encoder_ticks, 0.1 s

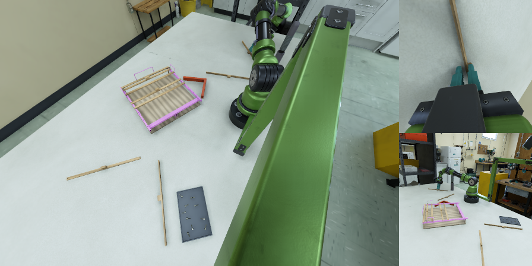R joints 62 74 -55 55 30 122 80, 144 -501 21, 38 33 -86, 65 57 50, 14. Camera 12 444 528, 23 -41 -88, -87 -49 0
2752,2890,1424,2674,2385,3431,2953,14

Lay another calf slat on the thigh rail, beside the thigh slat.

2752,2891,1422,2671,2386,3433,2953,14
